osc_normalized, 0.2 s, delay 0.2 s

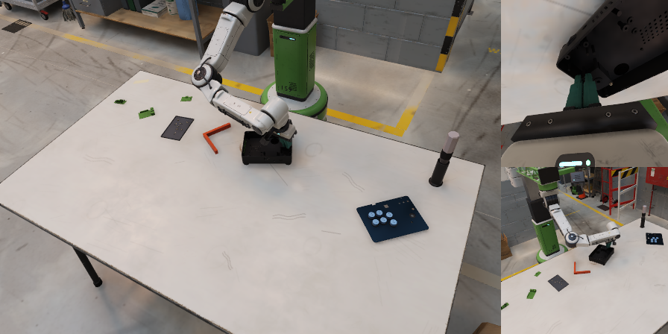R 636 310 830, -29 4 -96, -12 -99 0, 6. Base. Camera 1633 825 1897, -56 -40 -73, -49 86 -9

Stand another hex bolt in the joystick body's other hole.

[0.002, 0.000, -0.009, 0.000, 0.000, 0.000, 0.92, 0.000, 0.000, 0.000]
